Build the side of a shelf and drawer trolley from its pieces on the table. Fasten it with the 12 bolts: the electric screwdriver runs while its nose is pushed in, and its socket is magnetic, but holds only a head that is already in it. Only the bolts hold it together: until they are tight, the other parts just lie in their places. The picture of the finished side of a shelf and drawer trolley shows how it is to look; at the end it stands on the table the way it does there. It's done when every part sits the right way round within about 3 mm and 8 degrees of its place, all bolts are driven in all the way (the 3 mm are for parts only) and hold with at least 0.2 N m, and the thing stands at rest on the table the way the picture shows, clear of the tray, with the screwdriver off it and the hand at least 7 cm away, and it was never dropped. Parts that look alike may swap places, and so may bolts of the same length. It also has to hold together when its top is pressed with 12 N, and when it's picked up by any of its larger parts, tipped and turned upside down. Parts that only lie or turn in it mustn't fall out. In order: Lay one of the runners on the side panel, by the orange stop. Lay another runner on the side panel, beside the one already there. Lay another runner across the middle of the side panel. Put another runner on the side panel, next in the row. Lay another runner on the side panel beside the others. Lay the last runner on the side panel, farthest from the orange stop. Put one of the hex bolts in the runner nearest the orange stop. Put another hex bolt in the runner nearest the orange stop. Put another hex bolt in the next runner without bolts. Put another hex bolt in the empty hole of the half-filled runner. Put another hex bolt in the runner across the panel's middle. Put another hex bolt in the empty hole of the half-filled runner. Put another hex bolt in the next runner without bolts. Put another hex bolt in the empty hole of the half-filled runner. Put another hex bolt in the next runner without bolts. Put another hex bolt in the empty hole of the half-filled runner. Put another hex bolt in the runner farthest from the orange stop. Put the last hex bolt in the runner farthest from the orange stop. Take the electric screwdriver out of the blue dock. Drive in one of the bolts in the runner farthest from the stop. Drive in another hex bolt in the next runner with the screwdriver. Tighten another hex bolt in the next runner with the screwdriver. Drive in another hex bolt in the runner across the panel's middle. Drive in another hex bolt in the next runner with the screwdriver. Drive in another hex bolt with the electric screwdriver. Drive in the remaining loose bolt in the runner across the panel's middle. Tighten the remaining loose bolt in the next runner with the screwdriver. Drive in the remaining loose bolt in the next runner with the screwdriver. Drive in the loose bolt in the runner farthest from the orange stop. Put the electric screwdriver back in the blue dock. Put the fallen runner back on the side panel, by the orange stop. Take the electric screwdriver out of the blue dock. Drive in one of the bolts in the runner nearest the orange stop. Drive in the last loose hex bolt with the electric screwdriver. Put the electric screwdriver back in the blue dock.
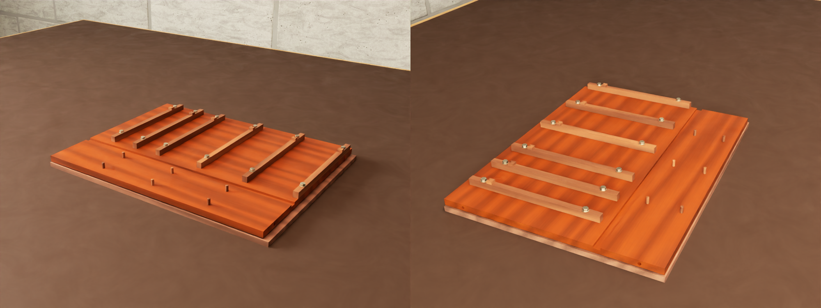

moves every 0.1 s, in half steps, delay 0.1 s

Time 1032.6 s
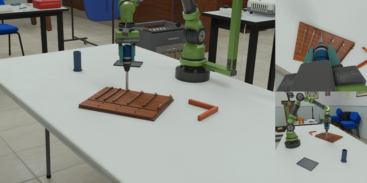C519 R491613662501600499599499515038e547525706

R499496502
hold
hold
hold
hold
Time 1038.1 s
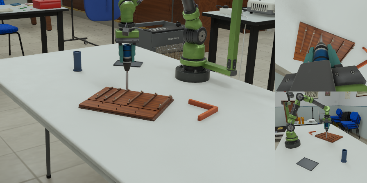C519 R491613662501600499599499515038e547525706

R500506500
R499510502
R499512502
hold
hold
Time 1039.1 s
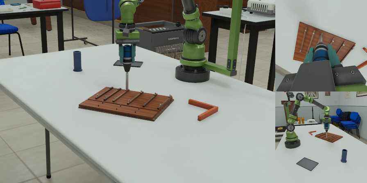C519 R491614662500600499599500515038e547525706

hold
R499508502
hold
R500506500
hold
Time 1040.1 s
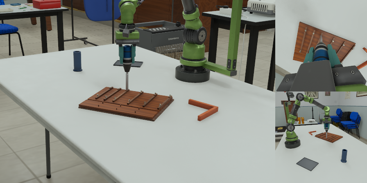C519 R491614661500600499599500515038e547525706

hold
hold
hold
hold
hold
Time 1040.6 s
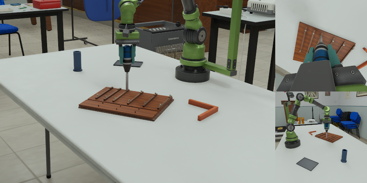C519 R491614661501600499599500515038e547525706

hold
hold
hold
hold
R499508502
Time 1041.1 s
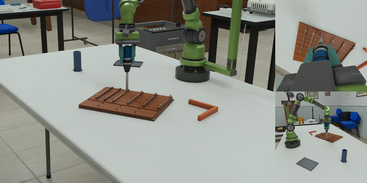C519 R491614661500600499599500515038e547525706

hold
hold
hold
hold
hold
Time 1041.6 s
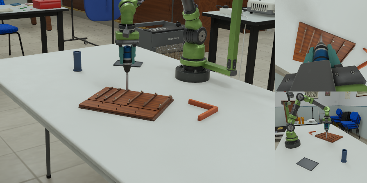C519 R491615661500600499599500516037e547525705

hold
hold
hold
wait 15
R499504502502498501500
R499502502502492501500
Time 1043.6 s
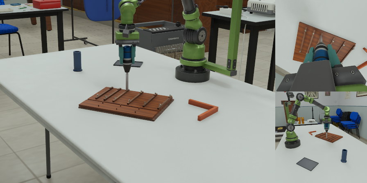C519 R491615662501600499599500515037e547525705

R501500502501490502500
R501498502
R499498502
R499498502
R499496502
R500494500
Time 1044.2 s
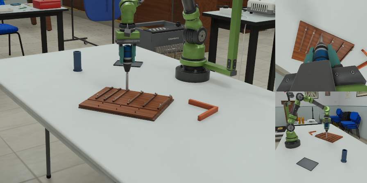C519 R491614662500600499598500520037e547525706

R500492500
hold
R500492500
R501496498
hold
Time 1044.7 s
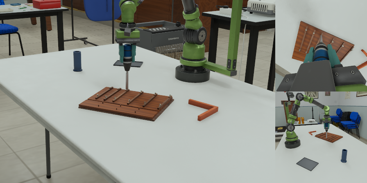C519 R491613662500600500598500520037e548525706

hold
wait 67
R500496500500502500500
R500486500500506500500
R502478499500508500500
R514476494500494500500
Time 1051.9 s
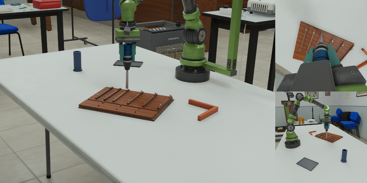C519 R491611661500600500599500516037e548525706

R527478491500478500500
R536488489500470500500
R539496488500468500500
R537500487500470500500
R532500488501472498500
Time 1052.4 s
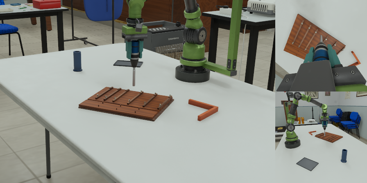C519 R499608659499600500592501538037e552523709

R527498491501478498500
R521496493500484500500
hold
R504498499
R500498500500500500500
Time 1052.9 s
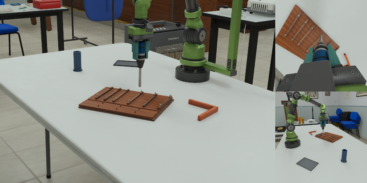C519 R505608657500600500585500552037e554522710

R500498500
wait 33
R503502497
R507506491
R508510488
R506508487
R502506492
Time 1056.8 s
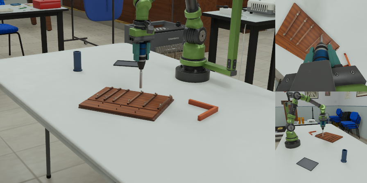C519 R506610655500600500585500552037e554523708

R501502496
R502502501
R502502501
R500502500
R500502500
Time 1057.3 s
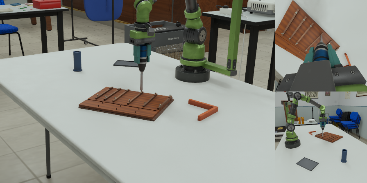C519 R506611654500600500585500552037e554523708

R500502500
hold
R500500500
hold
R499500502
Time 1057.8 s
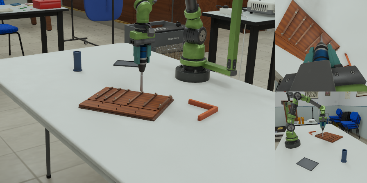C519 R506612654500600500585500552037e554523708

R499500504500498500500
R499500504500464500500
R499500504502420501500
R499500502502396501500
R500500500500394500500
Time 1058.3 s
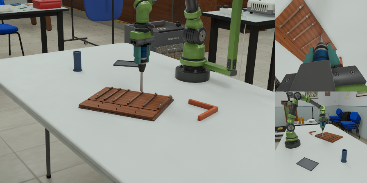C519 R506612655500600499567500574037e553523709

R500502500500428500500
R500502500500472500500
hold
hold
hold
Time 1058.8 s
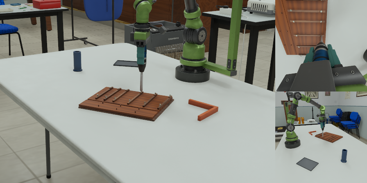C519 R506612655500600499520501598037e552523709

hold
hold
hold
hold
hold
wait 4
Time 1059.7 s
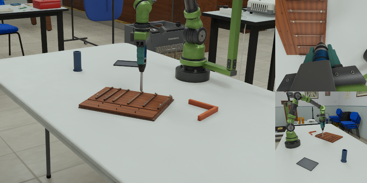C519 R506612655500600499520501598037e552523709

hold
hold
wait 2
R500500500
hold
R498500499500528500500
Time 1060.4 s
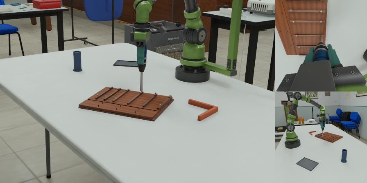C519 R506612655500600499520501598037e552523709

R498500499500572500500
R500500500500600500500
R500498500500608500500
R499496502500580500500
R500496500500536500500
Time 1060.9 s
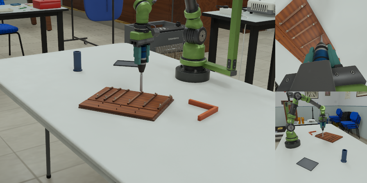C519 R506612655500600500581500559037e554523708

hold
hold
R500498500
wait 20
R500500500
R500502500
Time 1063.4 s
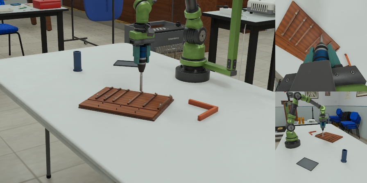C519 R506612655500600500585500552037e554523708

R501506498
R500506500
R502508501
R502508501
hold
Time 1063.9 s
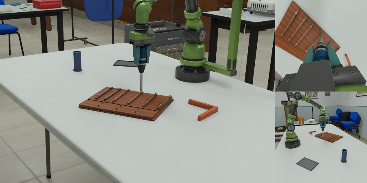C519 R506613655500600500585500552037e553523708

hold
hold
R502508501
hold
R502506501
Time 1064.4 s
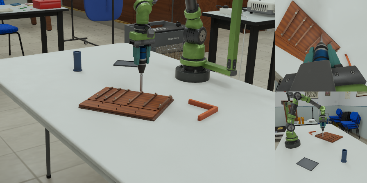C519 R506613655500600500585500552037e553523708

hold
hold
hold
hold
hold
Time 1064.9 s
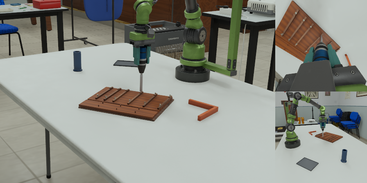C519 R506613655500600500585500552037e554523708

R502506501
hold
R502500501
R502496501
R502498501
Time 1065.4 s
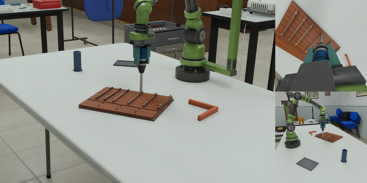C519 R506613655499600500585501552037e554523708

R502498501
hold
hold
hold
hold
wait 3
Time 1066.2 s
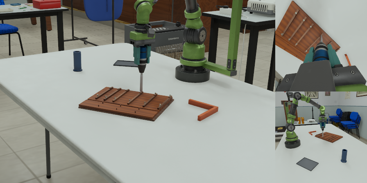C519 R506613655499600500585501552037e554523708

hold
hold
hold
hold
hold
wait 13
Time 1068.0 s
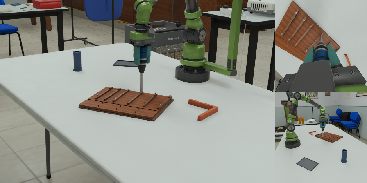C519 R506613655499600500585501552037e554523708

hold
hold
hold
hold
hold
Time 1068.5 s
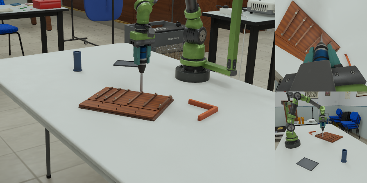C519 R506613655499600500585501552037e554523708

hold
hold
hold
hold
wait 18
R500502500
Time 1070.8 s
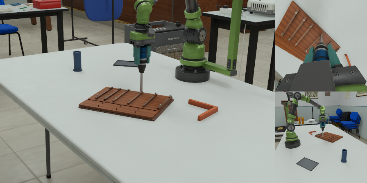C519 R506613655499600500585501552037e554523708

R500508500
R500510500
R500510500
hold
hold
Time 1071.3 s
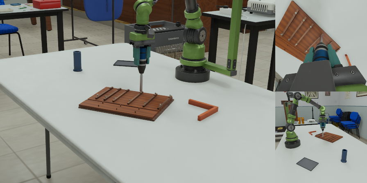C519 R506614655500600500585500552037e553523707

hold
hold
hold
R499508502
hold
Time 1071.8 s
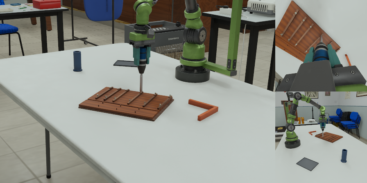C519 R506614655500600500585500552037e553523707

R500508500
hold
hold
hold
R500508500
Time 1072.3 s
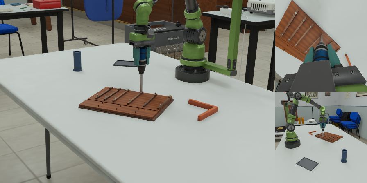C519 R506614655500600500585500552037e553523707

hold
R500508500
hold
hold
hold
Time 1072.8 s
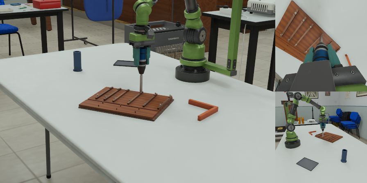C519 R506614655500600500585500552037e553523707

hold
hold
hold
R500508500
hold
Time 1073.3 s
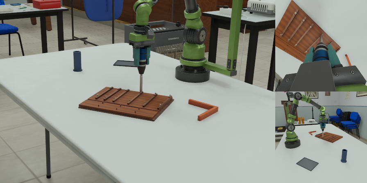C519 R506614655500600500585500552037e553523707

hold
hold
R502508501
hold
R502506501
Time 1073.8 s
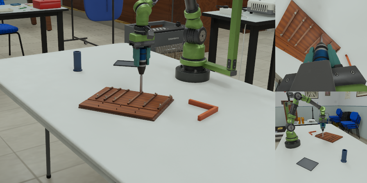C519 R506615655500600500585500552037e553523707

hold
hold
hold
hold
hold
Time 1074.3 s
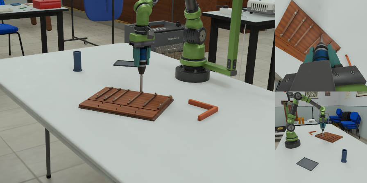C519 R506614655500600500585500552037e553523707

hold
hold
hold
hold
hold
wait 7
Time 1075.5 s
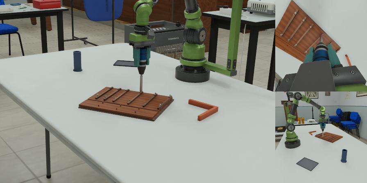C519 R506614655500600500585500552037e553523707

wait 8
R502504501498496499500
R501502502498492499500
R500500500500492500500
R500498500
R500498500
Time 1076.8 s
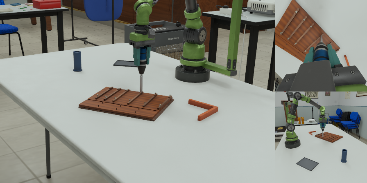C519 R506614655499600500583501556037e553523708

R500496500
hold
R500494500
R500492500
R500490500
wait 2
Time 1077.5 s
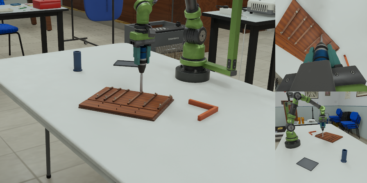C519 R506613655499600500583501556037e554523708

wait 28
R502492501500502500500
R502484501500508500500
R516478494
R544476485500500500500
R559482481500494500500
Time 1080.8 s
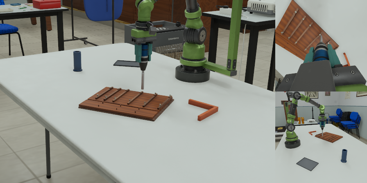C519 R511609654499600500585501553037e556522710

R558490485500494500500
R542494491501496498500
R519496497
R504498499
hold
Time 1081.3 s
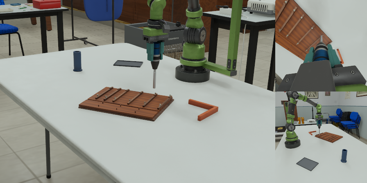C519 R520608651500600500583500556037e560521712

hold
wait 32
R501500496
R505506491
R506508487
R505508489
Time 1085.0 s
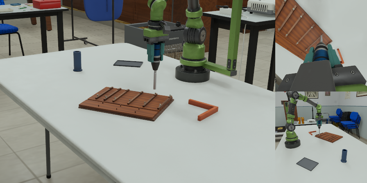C519 R520609650500600500583500556037e559521711

R503506490
R502506494
R501504498
R499504502
R499502502
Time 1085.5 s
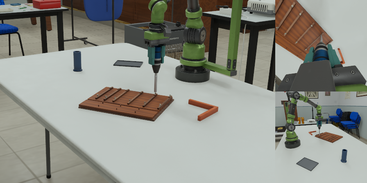C519 R521611648500600500583500556037e558522709

R500502500
hold
R501500498
hold
hold
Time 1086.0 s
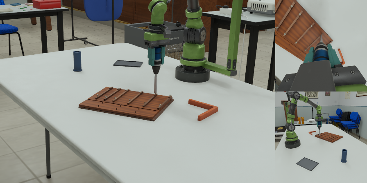C519 R521612648500600500583500556037e558522709

R500498500
R499498502
R499498502500472500500
R500498500500428500500
R500498500500400500500
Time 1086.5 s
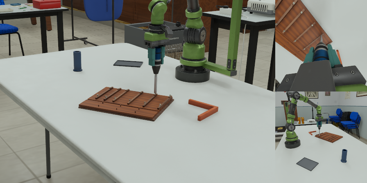C519 R521612649500600500573500569037e558522709

R500498500500392500500
R500498500500420500500
R502498499500464500500
hold
R500498500
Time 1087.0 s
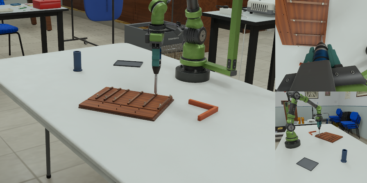C519 R521612648500600500515500599037e557522709

hold
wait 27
R500492500
R500486500
R499482498
R496482499
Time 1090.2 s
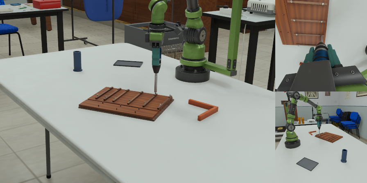C519 R521610648500600499516501599037e558522710

R489488501
R485494502
R489496501
hold
hold
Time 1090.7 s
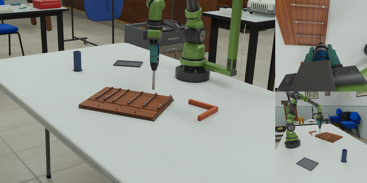C519 R518608648500600500516500599037e557522710

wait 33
R504502499
R511506499
R513510499
R510508501
R506506500
